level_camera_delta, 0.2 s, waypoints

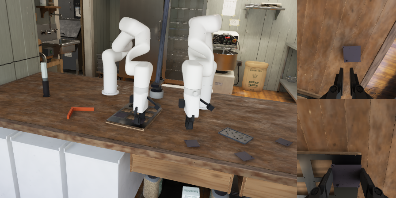R -16 552 1196, 0 100 0, -34 0 -94, 60. L 217 504 1059, 2 100 -1, 7 -1 -100, 14. Camera 604, 2 35 94, 100 -5 0

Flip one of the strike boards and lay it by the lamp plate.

R500500500500500500491 L503523501501494501500
